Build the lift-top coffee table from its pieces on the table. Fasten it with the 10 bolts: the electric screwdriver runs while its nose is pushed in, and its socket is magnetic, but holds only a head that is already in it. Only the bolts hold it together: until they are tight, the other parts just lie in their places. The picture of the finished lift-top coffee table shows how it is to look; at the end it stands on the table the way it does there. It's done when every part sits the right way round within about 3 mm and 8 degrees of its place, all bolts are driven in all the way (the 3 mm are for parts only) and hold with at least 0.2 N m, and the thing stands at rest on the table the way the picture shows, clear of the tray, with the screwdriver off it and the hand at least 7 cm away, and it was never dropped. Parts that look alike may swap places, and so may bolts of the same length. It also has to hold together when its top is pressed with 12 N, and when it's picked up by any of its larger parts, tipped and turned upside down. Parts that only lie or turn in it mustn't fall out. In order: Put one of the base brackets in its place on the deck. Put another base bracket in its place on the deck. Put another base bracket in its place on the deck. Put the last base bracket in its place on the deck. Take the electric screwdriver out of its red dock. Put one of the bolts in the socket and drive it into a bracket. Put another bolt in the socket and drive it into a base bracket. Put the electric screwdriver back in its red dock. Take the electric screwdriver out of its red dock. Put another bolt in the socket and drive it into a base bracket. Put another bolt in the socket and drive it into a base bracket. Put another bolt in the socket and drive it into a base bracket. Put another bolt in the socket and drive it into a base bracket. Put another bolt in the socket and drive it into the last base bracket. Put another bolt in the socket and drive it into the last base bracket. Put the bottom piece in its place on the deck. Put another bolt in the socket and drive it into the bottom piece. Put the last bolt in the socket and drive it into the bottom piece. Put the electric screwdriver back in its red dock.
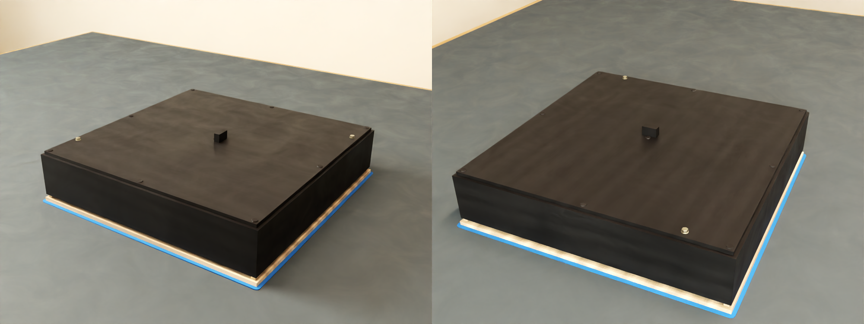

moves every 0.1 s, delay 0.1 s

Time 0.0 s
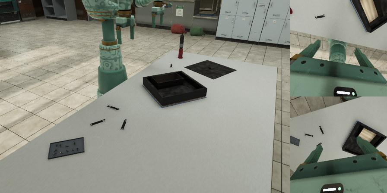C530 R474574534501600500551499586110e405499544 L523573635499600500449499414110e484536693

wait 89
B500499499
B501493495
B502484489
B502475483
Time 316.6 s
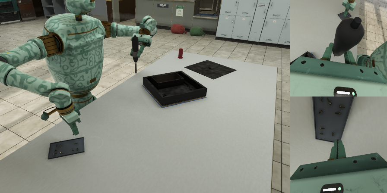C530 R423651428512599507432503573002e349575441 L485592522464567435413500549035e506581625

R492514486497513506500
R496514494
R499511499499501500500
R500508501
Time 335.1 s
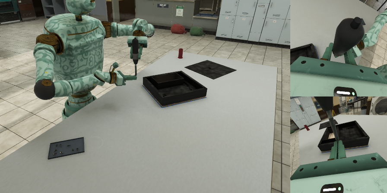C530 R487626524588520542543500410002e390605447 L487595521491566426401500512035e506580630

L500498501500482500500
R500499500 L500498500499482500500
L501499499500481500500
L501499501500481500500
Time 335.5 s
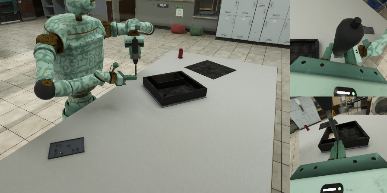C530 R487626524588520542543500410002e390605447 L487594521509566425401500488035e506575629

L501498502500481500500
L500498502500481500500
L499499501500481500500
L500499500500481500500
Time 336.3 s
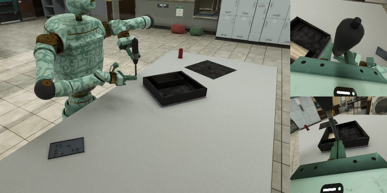C530 R487626524588520542543500410002e390605447 L489594522550566444426500433035e504560612

L499497500
L499497501
hold
hold
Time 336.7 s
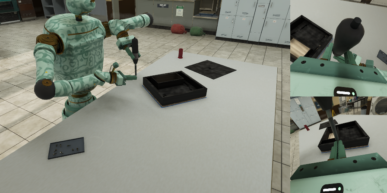C530 R487625524588520542543500410002e390605447 L489594522553566447429500429035e503557609

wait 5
L500498501
hold
L499497500
hold
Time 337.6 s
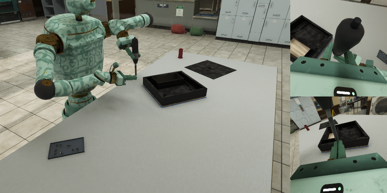C530 R487626524588520542543500410002e390605447 L489594522553567447429500429035e503557609

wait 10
L499499501
L499500501
L499500500
L499500500
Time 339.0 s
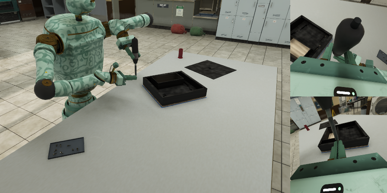C530 R487626524588520542543500410002e390605447 L489594522553566447429500429035e503557609

L500500501
hold
L499499501
L497499501
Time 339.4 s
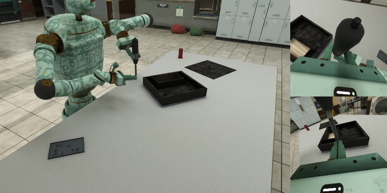C530 R487626524588520542543500410002e390605447 L489594522553567447429500429035e503557609

L498499500
L500499499500501500500
L500499500500508500500
L499499501500515500500
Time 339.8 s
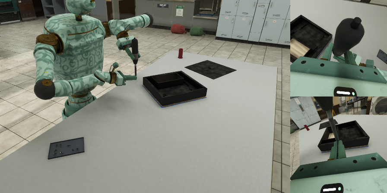C530 R487626524588520542543500410002e390605447 L489594521552567446428500431035e503557609

L498499501499518500500
L497499499499519500500
L498499499500519500500
L499498500500519500500
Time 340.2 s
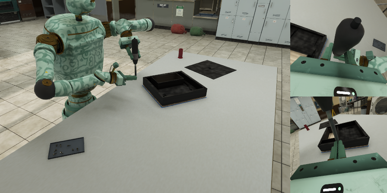C530 R487626524588520542543500410002e390604447 L488595521535566434412500453035e506566618

L498498501499519500500
L497499502499519500500
L498499501500518500500
L498499499500519500500
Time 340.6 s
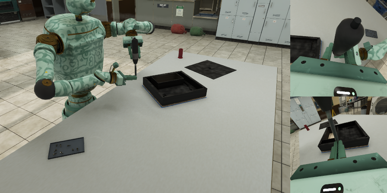C530 R487626524588520542543500410002e390605447 L487594521515566426402500481035e506573626

L498499500500519500500
L499499502500519500500
L498498502499519500500
L496498501499518499500
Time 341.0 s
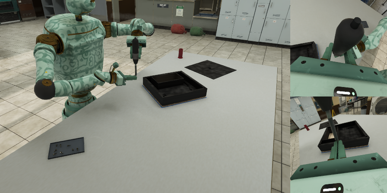C530 R487626524588520542543500410002e390605447 L487594521495566425400500506035e506578630

L497499500500518499500
L499499500500519500500
L499499501500519500500
L498498502500518500500
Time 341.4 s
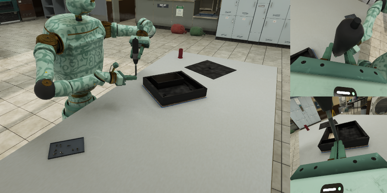C530 R487626524588520542543500410002e390605447 L486594521472566430407500538035e506581629

L498498501500510500500
L499497500
hold
L499497501
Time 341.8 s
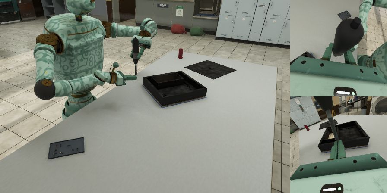C530 R487625524588520542543500410002e390605447 L486594522463566435413500549035e506582626

hold
hold
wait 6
L499497501
hold
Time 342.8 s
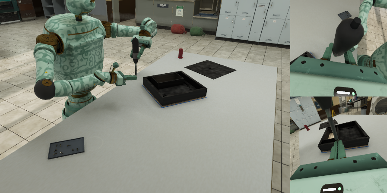C530 R487626524588520542543500410002e390605447 L485594522463566435413500549035e506582626

hold
hold
L500499500
hold
hold
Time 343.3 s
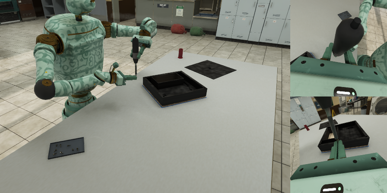C530 R487626524588520542543500410002e390605447 L486593522463566435413500549035e506582626

L499498501
L499497501
L499496501
L499495500
L499495500
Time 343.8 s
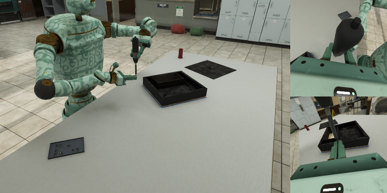C530 R487626524588520542543500410002e390605447 L485593522463566435413500549035e506582626

L500495501
L500496501
R499500501 L499496500
hold
